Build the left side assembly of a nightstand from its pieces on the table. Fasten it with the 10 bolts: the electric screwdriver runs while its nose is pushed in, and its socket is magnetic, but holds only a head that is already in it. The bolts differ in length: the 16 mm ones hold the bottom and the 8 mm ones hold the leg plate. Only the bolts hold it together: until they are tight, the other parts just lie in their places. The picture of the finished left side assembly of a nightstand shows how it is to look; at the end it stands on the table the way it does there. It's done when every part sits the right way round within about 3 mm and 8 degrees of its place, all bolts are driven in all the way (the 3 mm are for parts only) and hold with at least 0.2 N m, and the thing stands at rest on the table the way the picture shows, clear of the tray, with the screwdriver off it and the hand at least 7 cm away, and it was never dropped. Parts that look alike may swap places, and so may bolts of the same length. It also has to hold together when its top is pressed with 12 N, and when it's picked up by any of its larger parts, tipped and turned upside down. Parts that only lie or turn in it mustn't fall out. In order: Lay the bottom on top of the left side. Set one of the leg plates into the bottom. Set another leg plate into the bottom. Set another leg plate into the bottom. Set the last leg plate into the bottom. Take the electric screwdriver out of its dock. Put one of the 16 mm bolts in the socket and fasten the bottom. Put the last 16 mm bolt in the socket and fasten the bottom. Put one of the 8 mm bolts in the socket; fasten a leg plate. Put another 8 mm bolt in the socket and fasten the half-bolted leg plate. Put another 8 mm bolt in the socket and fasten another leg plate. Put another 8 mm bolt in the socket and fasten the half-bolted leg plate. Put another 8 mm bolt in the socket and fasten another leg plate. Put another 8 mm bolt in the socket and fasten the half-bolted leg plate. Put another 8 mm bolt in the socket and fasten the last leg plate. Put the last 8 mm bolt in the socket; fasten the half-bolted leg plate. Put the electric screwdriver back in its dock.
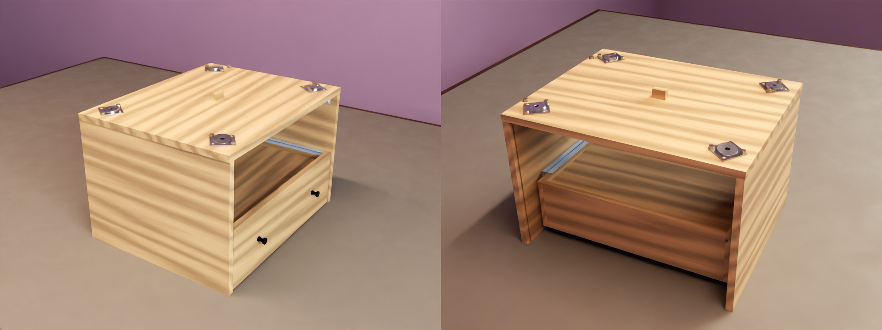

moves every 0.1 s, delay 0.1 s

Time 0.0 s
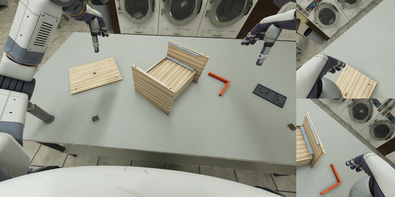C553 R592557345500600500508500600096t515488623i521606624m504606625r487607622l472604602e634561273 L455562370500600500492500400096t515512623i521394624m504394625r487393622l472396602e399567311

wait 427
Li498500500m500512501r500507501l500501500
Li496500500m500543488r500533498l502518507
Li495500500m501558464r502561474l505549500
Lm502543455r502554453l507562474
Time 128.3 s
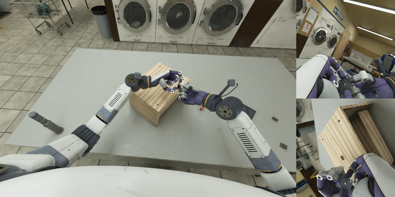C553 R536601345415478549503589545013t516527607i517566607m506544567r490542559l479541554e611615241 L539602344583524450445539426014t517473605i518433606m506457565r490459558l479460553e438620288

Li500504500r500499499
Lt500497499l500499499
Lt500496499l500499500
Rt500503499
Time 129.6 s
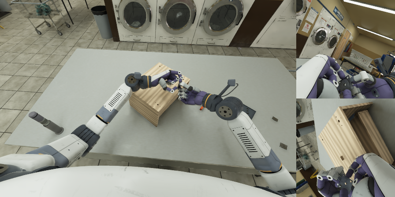C553 R537601345415478549503589545013t517527606i517567607m506544567r490542559l479541554e611615241 L539602344583524450445539426013t517472606i517433608m506456565r490458558l479459552e438620288

Rt500496501i500504500
Rt499494501i499506500 Lm500500501
Rt499491501i499509500m500500504r500500502l500500502 Lt501497499r500500501l500501501
Rt500494499i499505500m500500505
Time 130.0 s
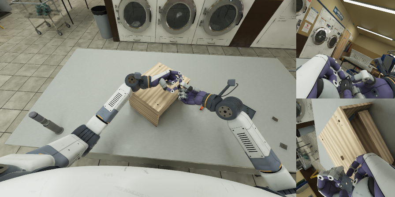C553 R536601345415478549503589546018t516524607i517570607m506544567r490542559l479541554e611615241 L539602344583524450445539426013t517473607i517434607m506456565r490458558l479459552e438620288

Rm500500505
Rm500500503r500500502l500500502 Lt500497499m500500501
Rm500500502
Rr500500502
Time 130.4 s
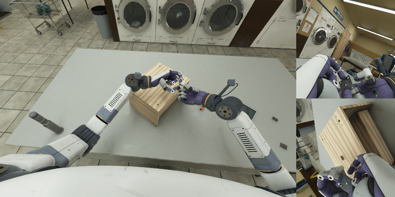C553 R536601345415478549503589546026t516518606i516576607m506543573r490542562l478541556e611615241 L539602344583524450445539426013t517472606i517434608m506456566r490458559l478460553e438620288

Rm500500501r500500502l500500501
hold
Rl500499501
Rr500499501
Lr500500501
Rr500499501l501500501
Rr500499501l501499501
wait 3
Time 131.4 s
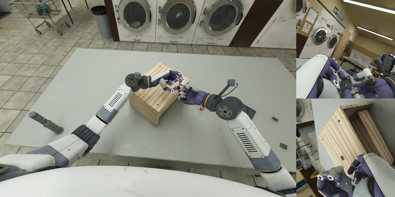C553 R536601345415478549503589545026t516518606i516576607m506543574r490540566l479539559e611615241 L539602344583524450445539426013t517472607i517434608m506456567r490458560l478460553e438620288

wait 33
L499500501
R505502497 L495499503
R512504493 L489497507
R524507488500499498500 L482498509504502504500
R535510484500498495500 L477501510508503508500
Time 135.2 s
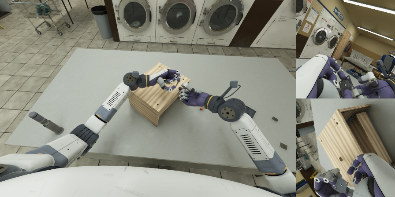C553 R540602343415478549503589545026t516518606i516576607m506543574r490540566l479539559e613614238 L536601346583524450444539427013t517472607i517434608m506456567r490458560l478460553e437619288

R543514483500496490500 L475504510511504511500
R548517484500495486500 L474505510512504513500
R550518486500494484500 L475506509513505514500
R551518487500493483500 L475506509514505514500
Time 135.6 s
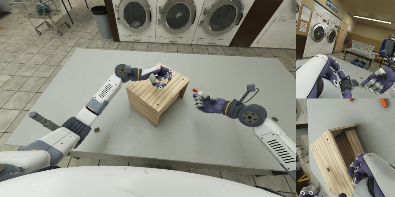C553 R558608337410492544515588546026t516518606i516576607m506543574r490540566l479539559e626600229 L525604350575545451434540436013t517472607i517434608m506456567r490458560l478460553e429614294

R550518487499493482500 L475506509514505514500
R548518486499494482500 L475506508514505514500
R548518486499494483500 L475507508514505514500e481481511
R549518486500493483500 L475507509513505514500
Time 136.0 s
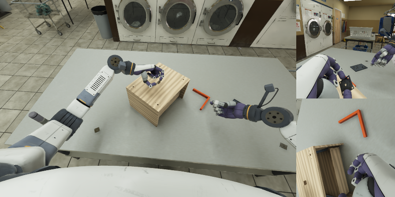C553 R576616331408513536530583547026t516518606i516576607m506543574r490540566l479539559e635585222 L516607353562566457423537448012t517472607i517434608m506456567r490458560l478460553e422607299

R549518485500493482500 L475507509513505514500
R549519485499494482500 L476507508514504514500
R549519486499494482500 L476507507514504514500
R548519486499493482500 L475507507513505514500
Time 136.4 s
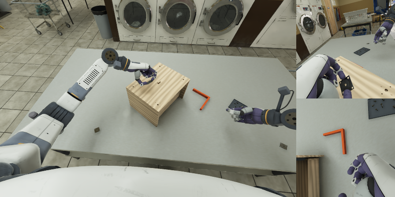C553 R597624325411537527546574550026t516518606i516576607m506543574r490540566l479539559e638577217 L505611357544584468413530460012t517472607i517434608m506456567r490458560l478460553e415600302

R547520486499493483500 L475507508513505514500
R548520487499494482500 L475508508514505515500
R548520487500494482500 L476508508514505515500
R547519486500494482500e501494496 L476508507513505514500
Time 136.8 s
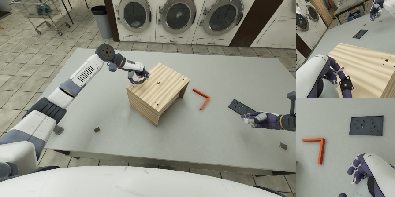C553 R620635318423561518559559555026t516518606i516576607m506543574r490540566l479539559e638574214 L492615362520597486405516472012t517472607i517434608m506456567r490458560l478460553e410595303

R547519485499494483500 L478509507512504512500t499497499
R548519485499494482500 L481512507511504511500
R547519486499493482500 L488515504508503508500
R547520486499493482500 L492517502504501505500
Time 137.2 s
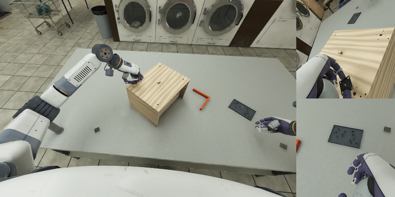C553 R641643312439578511567544560026t516518606i516576607m506543574r490540566l479539559e638573213 L483619365503600502402504480012t516472607i517434608m506456567r490458560l478460553e406591303

R547520486499494482500e501497501 L496517501t501497499
R547520485500494482500 L499515501
R547520485500494482500 L500509500501500500500
R546521485500494482500
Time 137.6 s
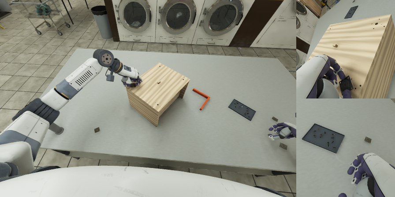C553 R659651306457590506569529566026t516518606i516576607m506543574r490540566l479539559e638573213 L481625366500600503402501480012t516472607i517434608m506456567r490458560l478460553e405593301

R546521486499494482500e501502505
R545521486499494482500
R544520487500494483500
R541521486500494484500
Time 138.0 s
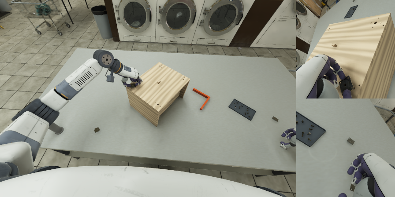C553 R681660299484599501567510573026t516518606i516576607m506543574r490540566l479539559e638574215 L481625366500600504402501480012t516472607i517434608m506456567r490458560l478460553e405593301

R532521489500496487500
R520522494500498492500
R510521498500499496500
R504518499
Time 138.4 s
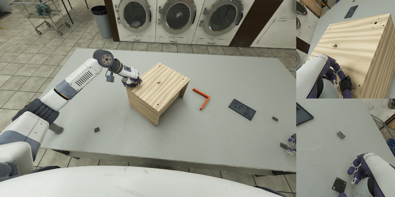C553 R693668296498600501564501577026t516518606i516576607m506543574r490540566l479539559e636581218 L481625366500600505402501480012t516472607i517434608m506456567r490458560l478460553e405593301

R501513500500500499500
R500510500
R500506500
hold
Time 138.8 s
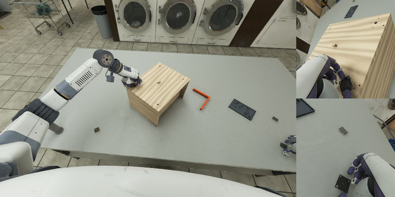C553 R694675295500600501564500577026t516518606i516576607m506543574r490540566l479539559e634586221 L481625366500600504402501480012t516472607i517434608m506456567r490458560l478460553e405593301

hold
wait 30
L500501500
L501504500499499500500
L501505500499498500500
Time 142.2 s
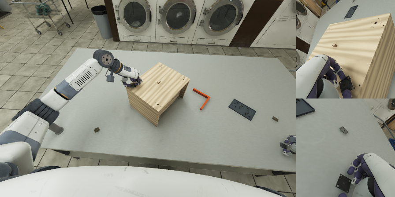C553 R694675296500600501564500577026t516518606i516576607m506543574r490540566l479539559e634587221 L481625366500600504402501480012t516472607i517434608m506456567r490458560l478460553e405593301

L501505500
L500503500
hold
hold
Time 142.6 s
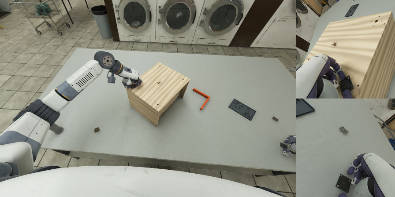C553 R694675295500600501564500577026t516518606i516576607m506543574r490540566l479539559e634587221 L481627366500600504402501478012t516472607i517434608m506456567r490458560l478460553e405594301

hold
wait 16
L500502500
L500504500
L500506500
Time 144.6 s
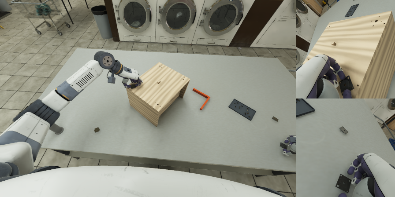C553 R694675296500600501564500577026t516518606i516576607m506543574r490540566l479539559e634587221 L481627366500600504402501478012t517472607i517434607m506456567r490458560l478460553e405594301

Lt500498499i500502500
L500506500t500499500i500501500
Lt500502500i500499500
Li500498500
Li500499501
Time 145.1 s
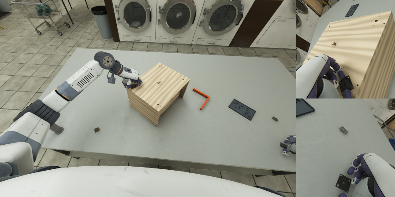C553 R694675296500600501564499577026t516518606i516576607m506543574r490540566l479539559e634587221 L481628366501600504402501478013t517472606i517434607m506456567r490458560l478460553e405594301

Lt499504501i499496501
hold
L500506500t499504502i499495502
Lt500507502i499492502m500500501r500500501l500500501
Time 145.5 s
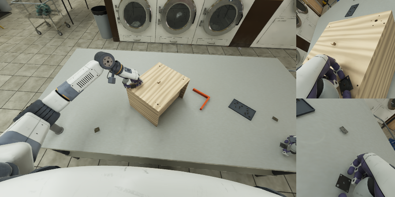C553 R694675296500600501564499577026t516518606i516576607m506543574r490540566l479539559e634587221 L481628366500600504402501478014t516474605i518433606m506456567r490458560l478460553e405594301

Lt500508502i498491502m500501504r500501503l500500502
Lt501508502i499491502m500501505r500502503
Lt501506502m500501505r500501504l500501504
Lt500509502i499492502r500501503
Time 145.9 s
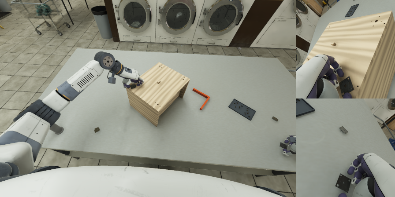C553 R694675296500600501564499577026t516518606i516576607m506543574r490540566l479539559e634587221 L482628366501600504402501478021t516478606i517427606m506456569r490459562l478460555e405594301

Lm500500502l501501503
L497507500t500509501r500500501
Lt501508500i499497501r500500501
Lt501502500i500502500
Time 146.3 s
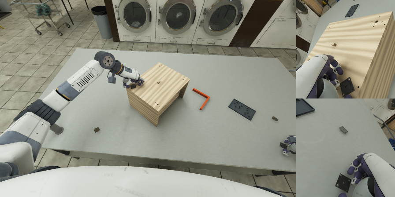C553 R694675296500600501564499577026t516518606i516576607m506543574r490540566l479539559e634587221 L482627366500600504402501478029t515482607i516420608m506457574r490460565l479461559e405594302

Lt501499499i500504499m500500498r500499498l500500498
Li501505499m500500497r500500497
L498507500t501498500m500500497l500500497e505510495
Li500503500m500500497r500500497
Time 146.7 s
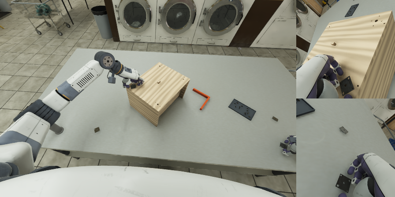C553 R694675296500600501564499577026t516518606i516576607m506543574r490540566l479539559e634587221 L481628366500600504402501478026t516481606i516423606m506457571r490460564l479461557e405594301

Lm500500497l500499498
hold
Lt500501501i500500501m500499500l500499500
Lm500500501r500500501l500500501
Lm500500502
Li500499501m500500502r500500502l500501502
Lm500500502
Lm500500502
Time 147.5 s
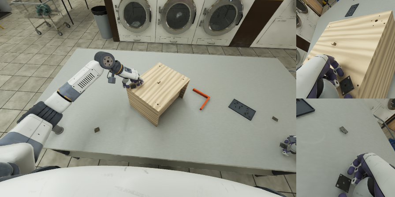C553 R694675296500600501564499577026t516518606i516576607m506543574r490540566l479539559e634587221 L481628366500600504402501478025t516481606i517426607m506456570r490460563l479461557e407596301

Lr500500501l500500501
hold
Lm500500501
Lt500502501r500500501l500500501
hold
hold
hold
Lt500501500
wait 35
L499502500m500500501
L499498500r500500501l500500501
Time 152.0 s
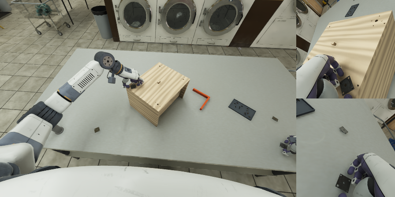C553 R694675296500600501564499577026t516518606i516576607m506543574r490540566l479539559e634587221 L481628366500600504402501478025t516481606i517426607m506457573r490460565l479461559e407596301

L500489500t501501501m500500501
L500480500m500500501
L500479499
L501484499
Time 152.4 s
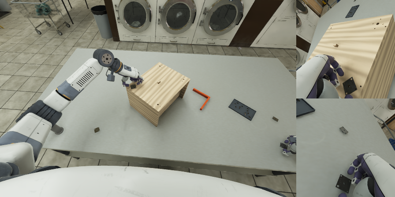C553 R694675295500600501564500577026t516518606i516576607m506543574r490540566l479539559e634587221 L481623366500600504402501478026t517482607i516425607m506457574r490460566l479461559e406595301

L501491500
L500497501
hold
hold
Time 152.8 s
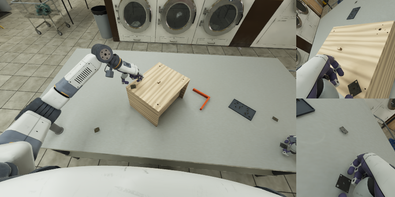C553 R694675296500600501564500577026t516518606i516576607m506543574r490540566l479539559e634587221 L481619366500600504402501478026t517482607i516425607m506457574r490460566l479461560e406593302

hold
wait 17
R500501500
R501502500
R501503500
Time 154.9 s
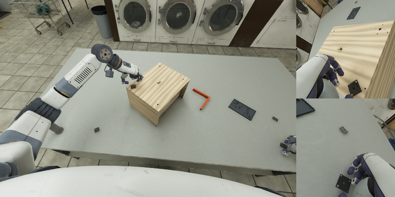C553 R694675296500600501564500577026t516518606i516576607m506543574r490540566l479539559e634587221 L481619366500600504402501478026t517482607i516425607m506457574r490460566l479461560e406593302

R501503500
R501503500
R500503500t500501500i500499500
hold
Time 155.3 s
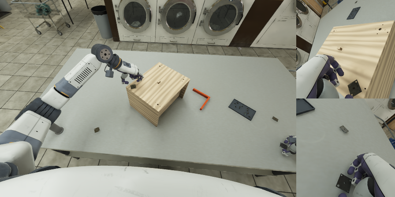C553 R695676296500600501564500577026t516518606i516575607m506543574r490540566l479539559e633588222 L481619366500600504402501478026t517482607i516425607m506457574r490460566l479461560e406593302

Rt500503500i500497500m500500498r500500498l500501499
R500503500t500506499i501494499m500500497r500500497l500500497
Ri501494499m500500497r500500497
Rt501505499i501495499m500500497r500500497l501500497
